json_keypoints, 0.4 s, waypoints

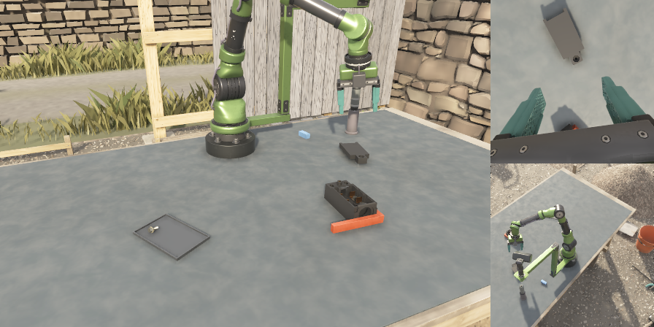R 281 287 188, -7 19 -98, 55 83 12, 80. Camera 1104 -386 493, -84 33 -43, 37 93 -1
{"arm": {"points": [290.2, 264.1, 305.6, 254.1, 245.7, 182.1, 308.7, 328.7, 194.3]}}

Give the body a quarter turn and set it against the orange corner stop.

{"arm": {"points": [406.9, 185.9, 256.1, 393.2, 144.3, 133.7, 415.7, 241.8, 139.0]}}
